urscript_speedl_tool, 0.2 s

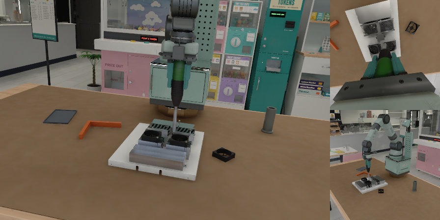R 52 188 784, 0 100 0, 98 0 -21, 37. Camera 428, 2 33 94, 100 -7 0

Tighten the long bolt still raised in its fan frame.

speedl(in_tool([0.001, -0.004, -0.017, 0.00, 0.00, 0.00]), a=5)
rq_move(254)
